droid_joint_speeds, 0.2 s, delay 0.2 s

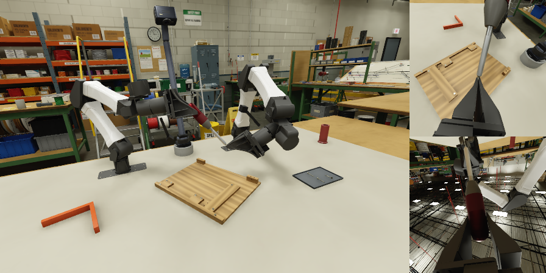R joints 43 -36 149 -30 67 -2, 268 -14 1025, 39 91 12, -91 41 -9, 35. L joints 9 21 102 73 35 65, 327 91 899, -29 -79 -55, -91 39 -9, 1. Camera 891 -222 1161, -88 34 -33, 38 93 -5

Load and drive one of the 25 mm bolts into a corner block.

[0.08, -0.05, 0.02, 0.01, 0.22, 0.11, 0.67, 0.00, -0.25, 0.19, -0.29, 0.06, 0.26, 1.00]
